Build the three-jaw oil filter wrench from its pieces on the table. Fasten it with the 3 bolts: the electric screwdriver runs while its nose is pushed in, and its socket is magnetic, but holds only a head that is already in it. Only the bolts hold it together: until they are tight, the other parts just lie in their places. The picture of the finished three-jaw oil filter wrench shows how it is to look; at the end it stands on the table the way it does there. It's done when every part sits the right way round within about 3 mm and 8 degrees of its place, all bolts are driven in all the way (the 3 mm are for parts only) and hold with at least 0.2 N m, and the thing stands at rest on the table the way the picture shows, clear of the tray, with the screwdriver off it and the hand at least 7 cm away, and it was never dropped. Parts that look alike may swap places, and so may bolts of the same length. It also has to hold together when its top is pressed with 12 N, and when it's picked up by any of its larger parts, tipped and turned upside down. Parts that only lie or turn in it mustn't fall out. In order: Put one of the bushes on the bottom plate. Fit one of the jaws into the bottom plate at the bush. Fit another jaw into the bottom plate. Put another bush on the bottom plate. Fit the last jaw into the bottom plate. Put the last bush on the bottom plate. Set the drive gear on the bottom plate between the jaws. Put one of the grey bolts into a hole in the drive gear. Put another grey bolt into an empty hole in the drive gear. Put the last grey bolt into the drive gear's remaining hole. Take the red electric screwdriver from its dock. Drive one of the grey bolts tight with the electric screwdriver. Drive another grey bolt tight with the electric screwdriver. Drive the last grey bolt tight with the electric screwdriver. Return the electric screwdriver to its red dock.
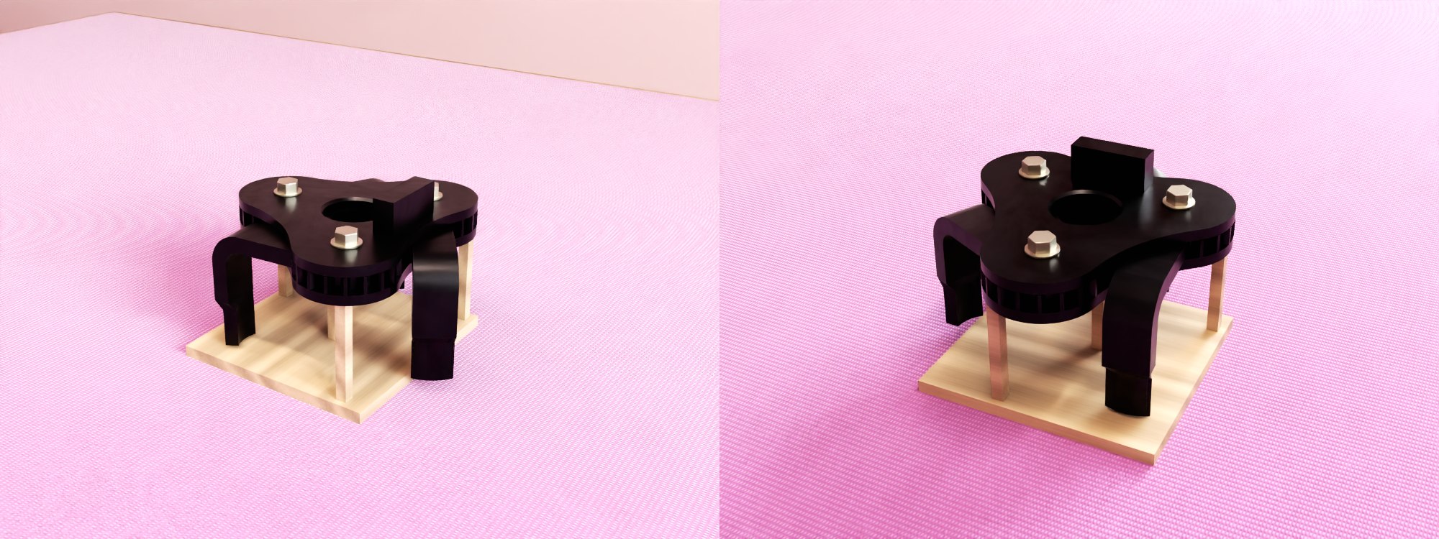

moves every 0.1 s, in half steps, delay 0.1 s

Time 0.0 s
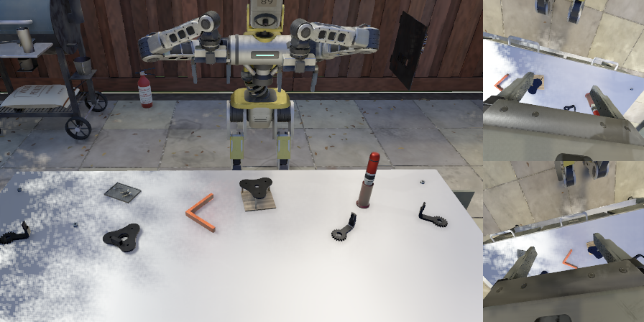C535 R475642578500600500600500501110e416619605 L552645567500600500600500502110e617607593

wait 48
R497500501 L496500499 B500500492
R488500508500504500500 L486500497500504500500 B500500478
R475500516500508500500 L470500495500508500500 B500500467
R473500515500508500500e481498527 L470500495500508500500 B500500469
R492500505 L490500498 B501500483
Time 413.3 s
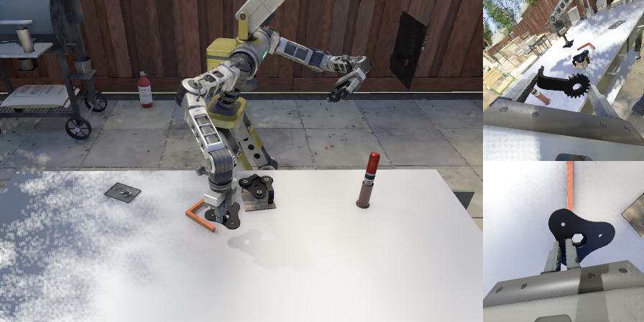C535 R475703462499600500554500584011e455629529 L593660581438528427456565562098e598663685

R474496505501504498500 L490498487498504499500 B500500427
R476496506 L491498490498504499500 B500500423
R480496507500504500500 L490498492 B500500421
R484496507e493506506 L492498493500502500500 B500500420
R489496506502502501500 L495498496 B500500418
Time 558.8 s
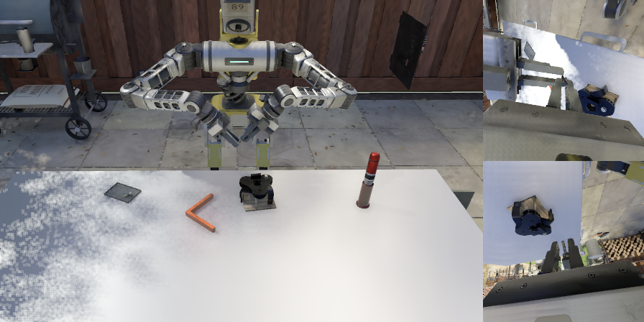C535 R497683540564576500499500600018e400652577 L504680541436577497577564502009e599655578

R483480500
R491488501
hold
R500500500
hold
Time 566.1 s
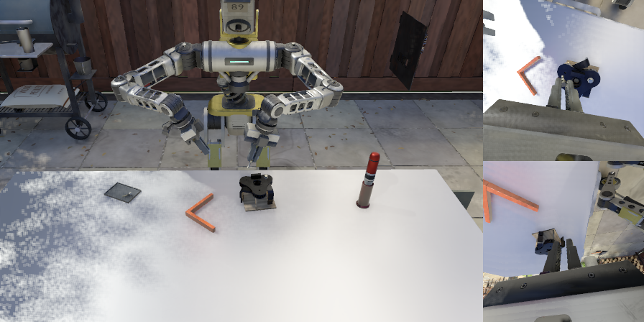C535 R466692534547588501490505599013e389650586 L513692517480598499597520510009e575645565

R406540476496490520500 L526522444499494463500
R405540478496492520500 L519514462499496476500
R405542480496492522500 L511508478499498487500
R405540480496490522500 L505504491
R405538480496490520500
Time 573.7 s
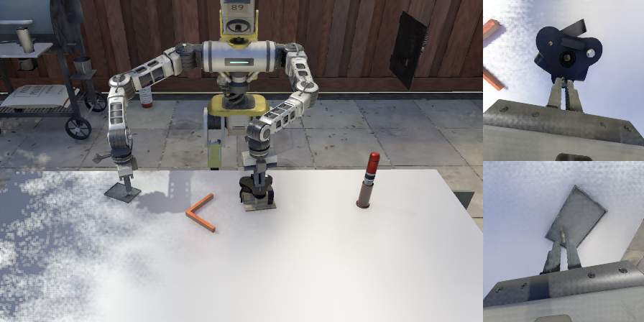C535 R399721519499600501465499594013e387651588 L518705506505600500599495514009e560646562

L500508500
L500506500
L500506500
L500508500
L499508497
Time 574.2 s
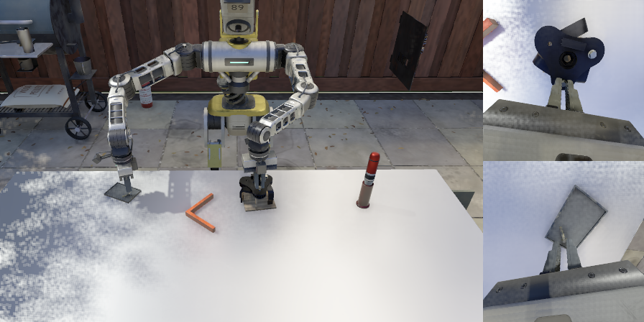C535 R399721519499600501465499594013e387651588 L518708506505600500599495514009e560647562

L499506497
hold
hold
L500500500500500500500
hold
hold
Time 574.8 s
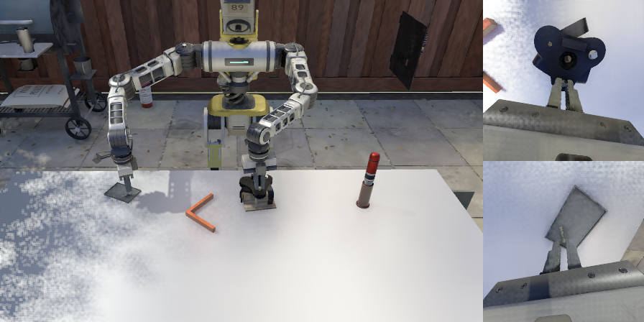C535 R399721519499600501465499594013e387651588 L518708506505600500599495514009e560647562

hold
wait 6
L500500500500500500515
L500500500500500500508
hold
hold
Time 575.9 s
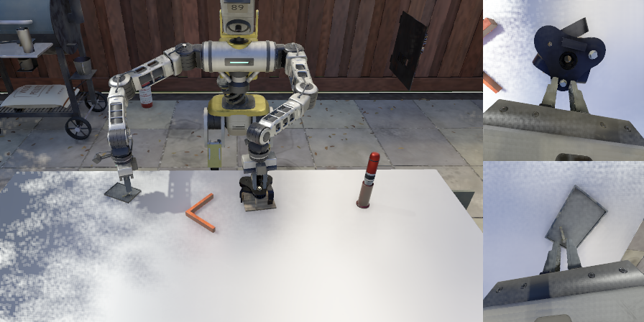C535 R399721519499600501465499594013e387651588 L518708506505600500599495514017e560647562

hold
hold
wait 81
R500500500500500500504
R496506499
R489512496
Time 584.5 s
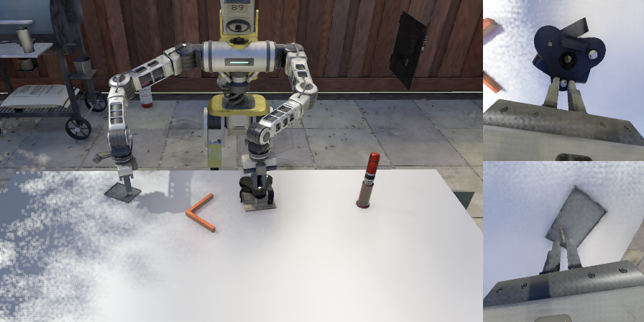C535 R399721519499600501465499594017e388652588 L518708506505600500599495514017e560647562

R487522495
R486528497
R491528496
R496524499
R501514498
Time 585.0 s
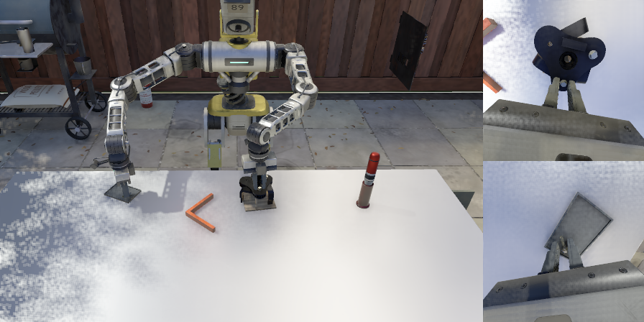C535 R396727518499600501465499593017e389654587 L518708506505600500599495514017e560647562

hold
hold
R500500500498500499483
hold
hold
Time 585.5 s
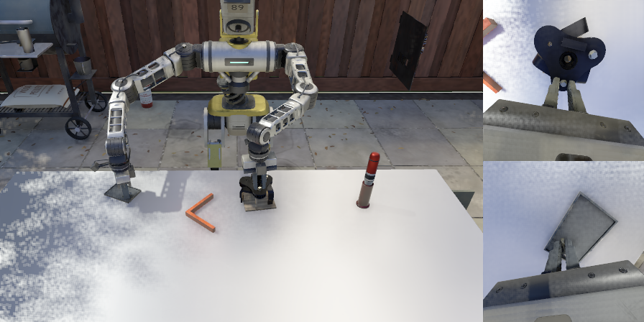C535 R396729518500600500464500593005e389655587 L518708506505600500599495514017e560647562

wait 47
R500496500
R499486502
R504468501500502500500
R520448504501502496500
R542440508501504492500
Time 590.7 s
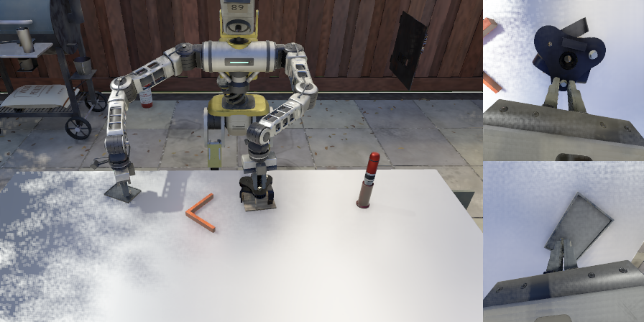C535 R397724518500600500465500594005e388652588 L518708506505600500599495514017e560647562

R570446512501506487500
R590456518500508483500
R597464521502508479500
R599468521504510480500
R601472522504510480500
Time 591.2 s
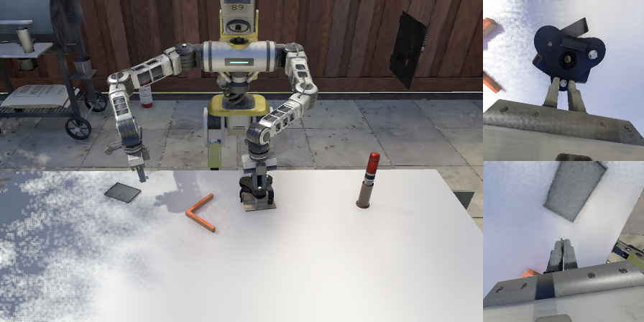C535 R418711522514599500472504596005e386650590 L518708506505600500599495514017e560647562

R603472523502508479500
R601470522502508477500
R601468522504510478500 L500496500
R603470521505510481500e513498484 L501486498
R604468519504508480500 L498468506499500504500
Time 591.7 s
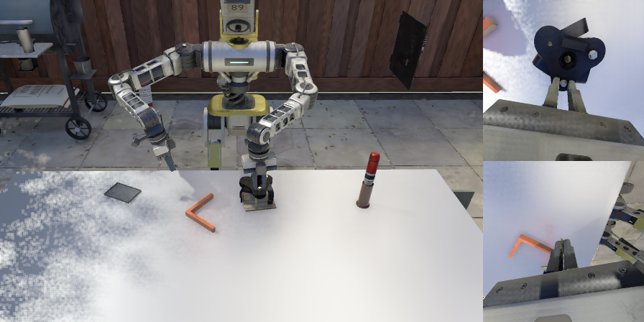C535 R446702529533594500482506598005e388650587 L518707506505600500599495514017e560647562

R604466519504508480500 L493444523499502514500
R601468522504508480500 L489432545500504528507
R600470524504508478500 L483430564499506540500
R598470523506508479500 L480434578500508549500
R598468523505508481500 L477436587500510556500
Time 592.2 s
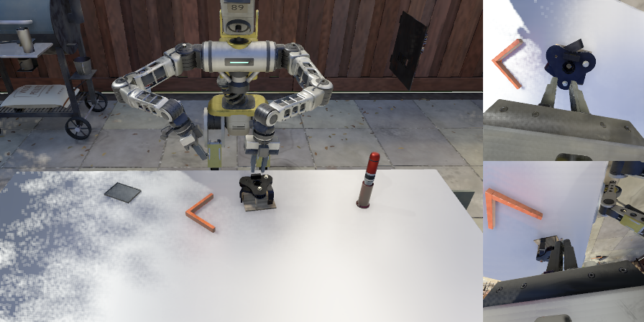C535 R475694534550586500491505600005e394652581 L515691517481598499598519510024e581645567

R595468522505506481500 L476440589498510555500
R587470519505506483500 L477444586497508551500
R573474516504506484500 L481454572498506544500
R551482511502504488500 L487468549498504532500
R530490505 L494482528499504519500
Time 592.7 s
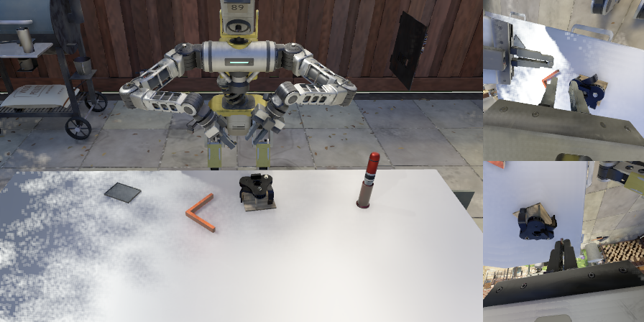C535 R498686540564577501498501600005e402655576 L510677538440580498580560503024e601652579

R512496502501500498500 L496492511
hold
L500500500502500501500
L500500500
hold
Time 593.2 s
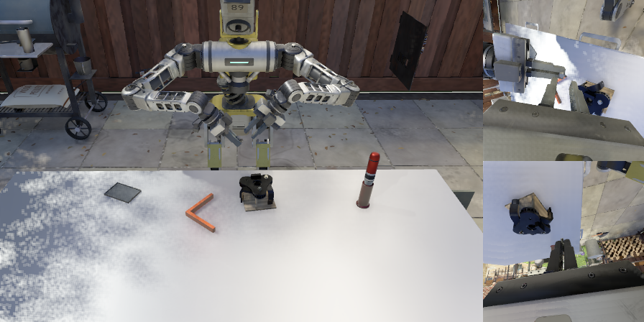C535 R501685540565576501498501600005e403655575 L509675540435576499576565502024e602653580

hold
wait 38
L496504500
L489510500
L480514501499500497493
L476520501
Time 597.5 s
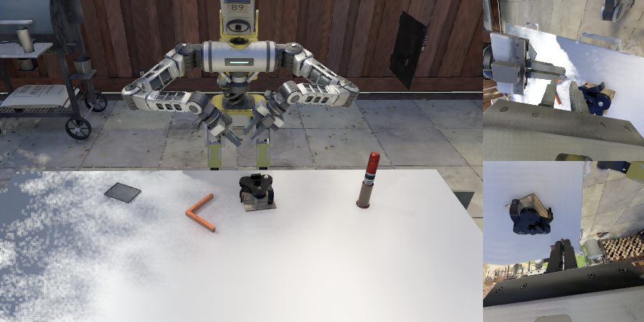C535 R501685540565576501498501600005e403655575 L507677540436577499577564502017e600654579

L476522501
L483520500
L487514499
hold
hold
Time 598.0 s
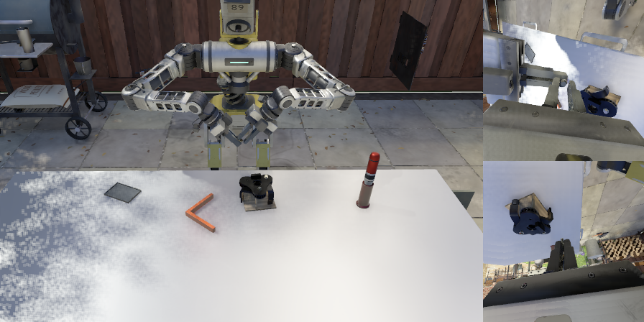C535 R500685540565576501498501600005e403655575 L502681540436577499577564501017e597656577

L500500500
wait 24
L500500500500500500483
hold
hold
hold
hold
hold
hold
hold
hold
hold
hold
hold
R500500500500500500514
R500500500500500500513
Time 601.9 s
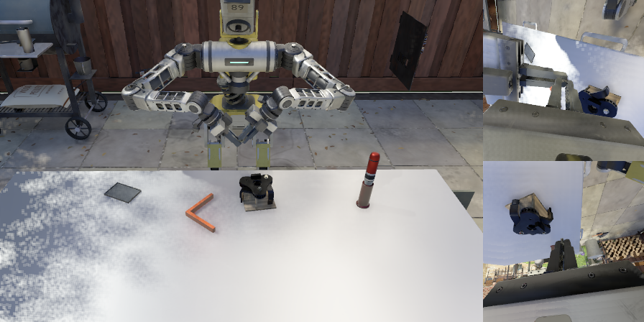C535 R500685540565576501498501600005e403655575 L502681540436577499577564501009e597656577

hold
hold
R498498499
R494494498
R488488498
R480478501
